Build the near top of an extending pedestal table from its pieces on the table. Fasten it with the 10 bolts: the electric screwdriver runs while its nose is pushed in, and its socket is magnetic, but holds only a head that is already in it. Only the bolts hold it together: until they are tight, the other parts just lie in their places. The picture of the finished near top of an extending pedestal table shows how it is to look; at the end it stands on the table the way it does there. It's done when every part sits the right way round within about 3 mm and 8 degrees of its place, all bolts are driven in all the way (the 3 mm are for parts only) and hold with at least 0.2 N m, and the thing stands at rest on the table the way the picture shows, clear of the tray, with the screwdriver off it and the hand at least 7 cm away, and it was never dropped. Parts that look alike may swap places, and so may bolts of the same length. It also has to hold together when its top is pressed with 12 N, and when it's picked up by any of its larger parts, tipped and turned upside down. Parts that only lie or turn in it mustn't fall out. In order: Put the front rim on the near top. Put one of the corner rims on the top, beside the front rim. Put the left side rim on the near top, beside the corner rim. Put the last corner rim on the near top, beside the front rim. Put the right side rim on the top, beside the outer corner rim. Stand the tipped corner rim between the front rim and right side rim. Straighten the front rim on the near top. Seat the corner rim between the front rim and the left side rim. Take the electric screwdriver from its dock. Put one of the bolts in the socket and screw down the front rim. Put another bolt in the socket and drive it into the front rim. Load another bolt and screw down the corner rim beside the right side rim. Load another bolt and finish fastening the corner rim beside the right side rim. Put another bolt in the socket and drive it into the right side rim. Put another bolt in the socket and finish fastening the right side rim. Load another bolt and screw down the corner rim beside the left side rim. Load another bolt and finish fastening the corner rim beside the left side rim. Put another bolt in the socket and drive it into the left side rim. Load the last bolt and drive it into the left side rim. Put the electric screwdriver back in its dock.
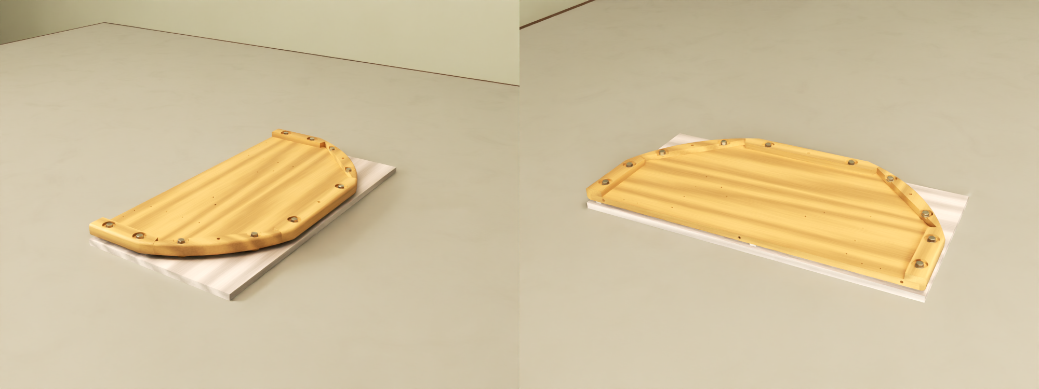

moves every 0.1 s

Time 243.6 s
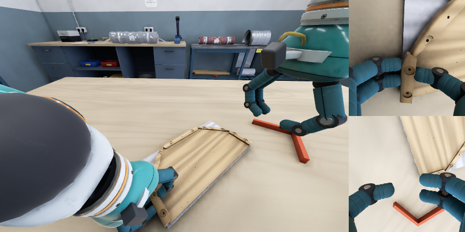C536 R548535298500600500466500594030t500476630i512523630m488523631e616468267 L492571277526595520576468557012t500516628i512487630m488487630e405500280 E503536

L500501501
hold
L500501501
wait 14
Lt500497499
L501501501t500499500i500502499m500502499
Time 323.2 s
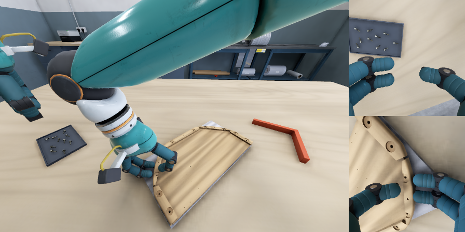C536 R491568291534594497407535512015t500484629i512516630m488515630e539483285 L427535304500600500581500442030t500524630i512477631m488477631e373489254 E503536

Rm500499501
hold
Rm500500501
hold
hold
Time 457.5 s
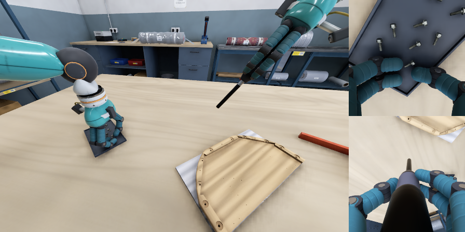C536 R545520322456589508447482417019t500482644i512518646m488518645e602480250 L445575315501600504523495597008t500513630i512488631m488488631e383496275 E512536

Lt500495500i500505500m500505500
Rt500527486 Lt500496500i500505500m500505500
L500501500t500496500i500505500m500505500
Lt500496500
Lt500500499i500501500m500501500
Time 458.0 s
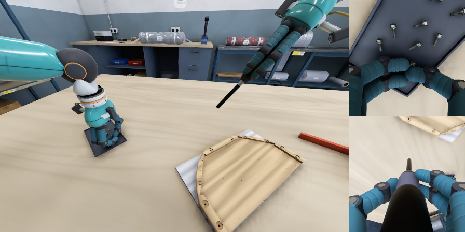C536 R545520322456589508447482417019t500482644i512518646m488518645e603480250 L445575315501600505523495597000t500507630i512495630m488495630e383496275 E512536

Lt500497498i500503499m500502499
Lt500495497i500504498m500504498
Lt500495497i500504498
Lt500497498i500502499m500503499
Lt500499499m500501500
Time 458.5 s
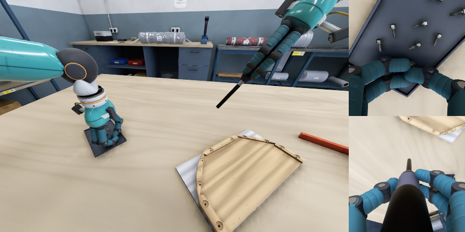C536 R545520322456589508447482417019t500482644i512518646m488518645e603480250 L445575315501600505523495597000t500505629i512496630m488497630e383496275 E512536

hold
Lt500498499
hold
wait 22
R500500500
R498504502500500499500 L500494500
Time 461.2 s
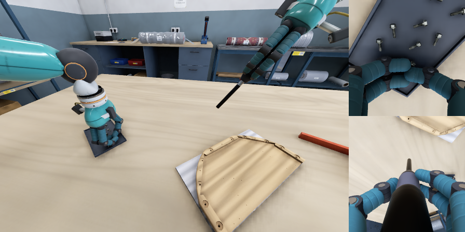C536 R545521322456589508447482417019t500482644i512518646m488518645e603481250 L445575315501600504523495597000t500506629i512496630m488497630e383496275 E512536

R495508504501500498500 L500487499500499500500
R494509504501500498500 L502479500499495499500
R496508502501500498500 L506476500499490497500
R499505501500500498500 L513482502498479493500
R500501500 L521492502495468489500
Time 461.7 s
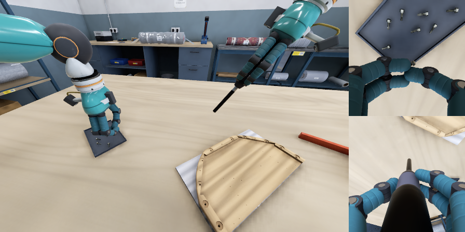C536 R543525323459591509447484417019t500482644i512518646m488518645e600482252 L449565316508600503498497600000t500506629i512496630m488496630e382493275 E512536

L524497503493463488500
L524498504492462488500
L524498505490462488500
L525498504488462488500
L525498503487463489500
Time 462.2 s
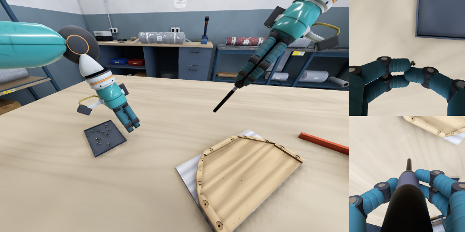C536 R543525323459591509447484417019t500482644i512518646m488518645e600482252 L462564317528596498439519577000t500506629i512496630m488496630e386500274 E512536

L524498503486464489500e507511499
L524499503483464489500
L523499504482465490500
L523499502480466490500
L523498501478466490500
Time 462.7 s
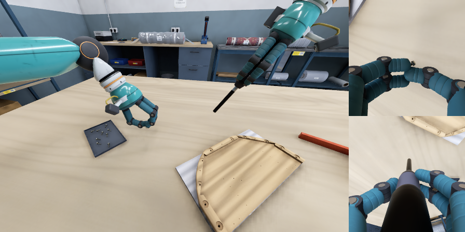C536 R543525323459591509447484417019t500482644i512518646m488518645e600482252 L476563319549587494414549512000t500505629i512496630m488496630e391508274 E512536

L524498502477467491500
L524497502476469492500
L524498502475470492500
L523499503473471492500
L523499503471472492500
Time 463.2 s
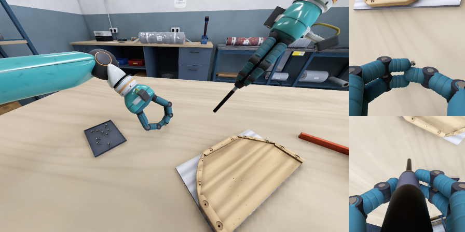C536 R543525323459591509447484417019t500482644i512518646m488518645e600482252 L491561320568572489441546434000t500505629i512496630m488496630e398515273 E512536

L524498503471473492500
L524498503470474493500
L523498503468475493500
L523498504467477493500e517507502
L523499503466479494500
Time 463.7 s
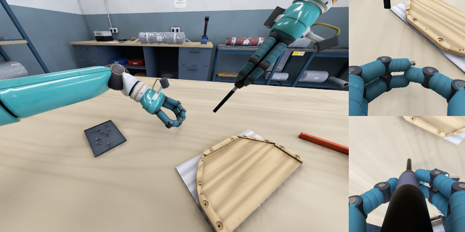C536 R543525323459591509447484417019t500482644i512518646m488518645e600482252 L504560321583554486485497401000t500505629i512496630m488496630e407521273 E512536

L524498503465481494500
L525497502464482494500
L525497502464483495500
L525499502465485495500
L525501501472489496500
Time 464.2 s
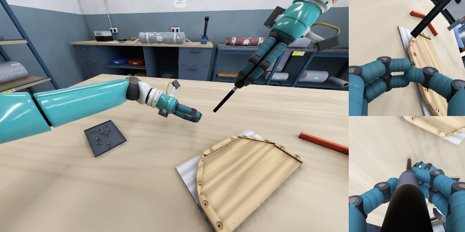C536 R543525323459591509447484417019t500482644i512518646m488518645e600482252 L518559322592535483511435425000t500505629i512496630m488496630e420525273 E512536

L524504499482494498500
L518504498491497499500
L512504498
L506502499
hold
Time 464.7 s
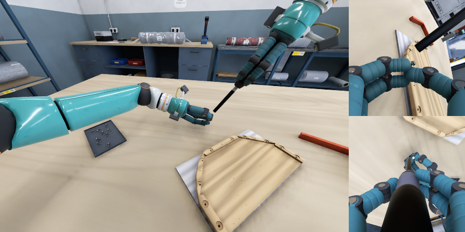C536 R543525323459591509447484417019t500482644i512518646m488518645e600482252 L526560322593531482512426434000t500505629i512496630m488496630e428526273 E512536

hold
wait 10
R499499498
R498500495501501500500
R498501493
R498502492
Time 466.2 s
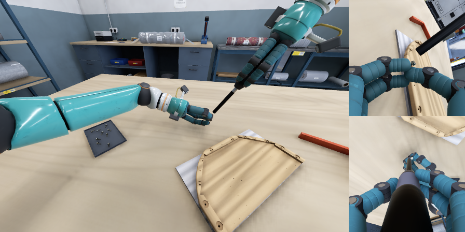C536 R542525321459591510446485417019t500482644i512518646m488518645e602482250 L526560322593532482512426433000t500505629i512496630m488496630e428526273 E512536

R498502494500500501500
R498503497 L500499500
R498502499
R498502500
R499501501498503500500
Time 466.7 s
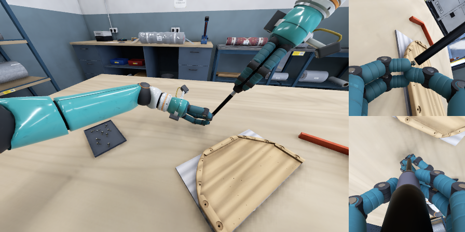C536 R541527320458590510446485417019t500482644i512518646m488518645e602484249 L526560322593532482512426433000t500505629i512496630m488496630e428526273 E512536

R500501501495510501500
R500500501491519502500
R500499500487527502500
R499499499484531503500e499495502 Lm500502499
R499500499482534504500
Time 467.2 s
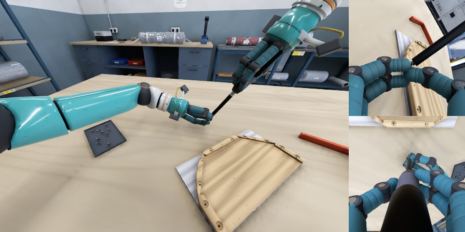C536 R541528320459591509420468449019t500482644i512518646m488518645e602483250 L526560322593532483512426433000t500505629i512496630m488497630e428526273 E512536

R500500500482536504500
R500501499482536503500
R500500499483534503500
R500500500485529503500
hold
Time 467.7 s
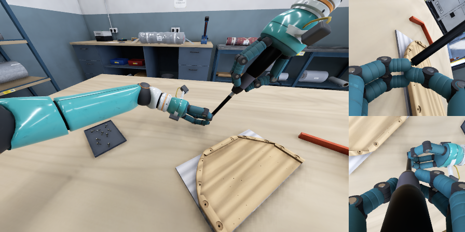C536 R541528320458590507412457518019t500482644i512518645m488518645e601483251 L526560322593532482512426433000t500505629i512496630m488497630e428526273 E512536

R500500500503493500500
R499500500512477498500
R499500500517468497500e502499500
R499499500518464497500
R499499500518464497500
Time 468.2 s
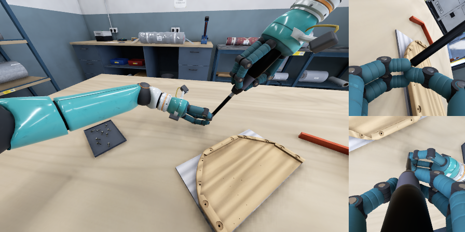C536 R541528320458591508412462472019t500482644i512518645m488518645e601483251 L526560322593532482512426434000t500505629i512496630m488497630e428526273 E512536

R499499501519464497500
R499500501519464496500
R499500500517467497500 Lt500497499i500503499
R499499500513474498500 Lt500498499i500502499
R499500500506489499500
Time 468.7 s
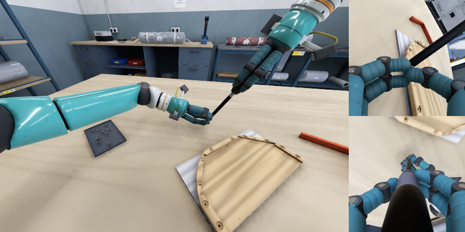C536 R540528320459590511446485417019t500482644i512518645m488518645e602484250 L526560322593532482512426433000t500505629i512496630m488497630e428526273 E512536

R499500499496508501500
R500501499489522503500e499496501 L501500499
R500501500485529503500
R500500500483532504500
R500502500483534504500
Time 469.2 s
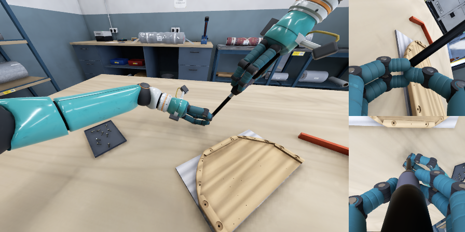C536 R540529320459591509420469449019t500482644i512518645m488518645e601484250 L526560321593532483512426433000t500505629i512496630m488497630e428526273 E512536

R499501500484532504500 Li500503499
R499500500486528503500
R499500500490519502500 Lt500498499i500504498
R499500500496509501500 Li500503499
hold
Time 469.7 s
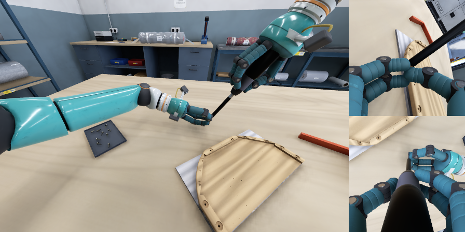C536 R540529320458591507409459494019t500482644i512518645m488518645e601484251 L526560321593532482512426433000t500505629i512495630m488497630e428526273 E512536

L501499500
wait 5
Lt500499499
Lt500499500i500501500m500501500
Lt500501500i500499500m500499500
Lt500502500i500498500m500498500
Lt500504500i500497500m500497500
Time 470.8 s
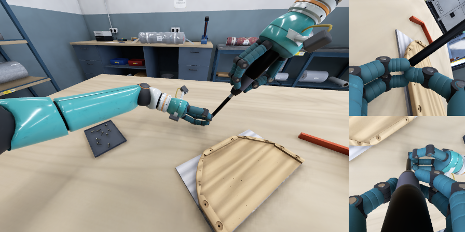C536 R540529320459591507409459494019t500482644i512518645m488518645e601484251 L526560322593532482512426433000t500505629i512495630m488495630e428526273 E512536

Lt500505500i500495500m500496500
Lt500509501i500493500m500493500
Lt500509501i500493500
Lt500508501m500495500
Lt500502500i500498500
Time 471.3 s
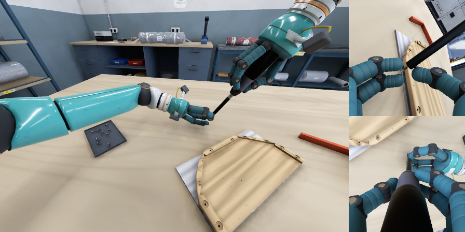C536 R540530320458591507409459494019t500482644i512518645m488518645e601484251 L526560321593532482512426433009t500515629i512487630m488489630e428526273 E512536

Li500499500m500497500
Lt500499500i500499500
hold
R501497499
R501496499
R502494499
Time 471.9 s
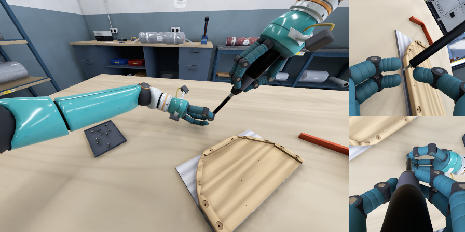C536 R541529320458590507409458494019t500482644i512518645m488518645e601484250 L526560321593532482512426433013t500516629i512485631m488486630e428526273 E512536

R503492499
R503492499
R502494499
R502496500
R501498500
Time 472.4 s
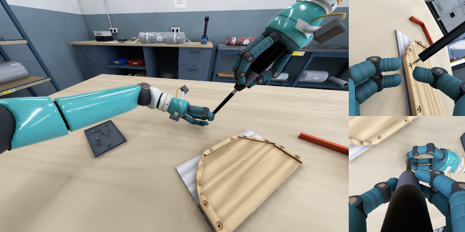C536 R542526320458591507409458494019t500482644i512518645m488518645e602482250 L526560322593532482512426433013t500516629i512485631m488486630e428526273 E512536

hold
hold
L500500500
hold
hold
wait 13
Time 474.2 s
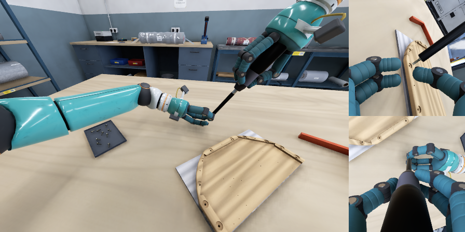C536 R542526320458590507409458494019t500482644i512518645m488518645e602482250 L526560322593532482512426433013t500516629i512485631m488486630e428526273 E512536

hold
hold
hold
hold
hold
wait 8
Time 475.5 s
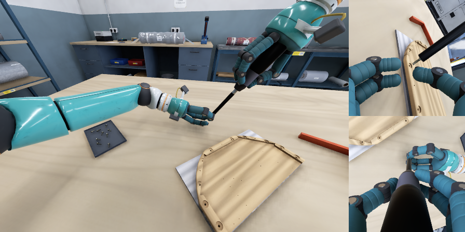C536 R542526320458590507409458494019t500482644i512518645m488518645e602482250 L526560322593532482512426433013t500516629i512485631m488486630e428526273 E512536

R501497500 L498500500
R502493499 L493499501
R499491494500500497500 L486495500501500500500t500502500i500498500m500498500
R488494483499500491500e501488503 L477487498504500499500
R477498473498500486500 L473480493509500497500t500507500i500494500m500493500
